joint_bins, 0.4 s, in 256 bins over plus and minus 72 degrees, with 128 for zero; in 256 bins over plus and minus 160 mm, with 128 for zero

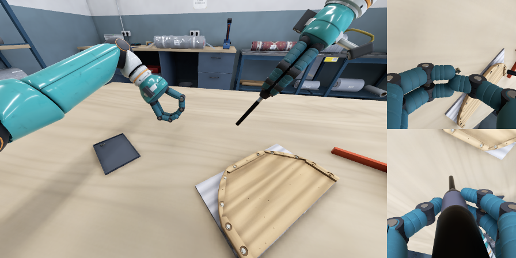R joints 83 51 -69 78 110 -72 -119, 534 -103 199, -5 46 -89, -92 32 21, 19, tips 0 -17 145, 12 19 146, -12 19 145. L joints 47 21 -3 67 63 -94 114, 549 139 79, 4 -65 -76, 15 -75 65, 0, tips 0 5 128, 12 -4 129, -12 -4 130. Torso joints 485. Base. Head 12 36. Camera 194 18 297, 79 16 -59, 20 -98 0

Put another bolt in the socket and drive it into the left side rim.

128 128 128 128 128 128 128 8 128 128 128 128 128 128 128 128 128 122 115 130 123 144 141 77 1 128 128 128 128 128 128 128 128 128 128 128 128 128 128 128
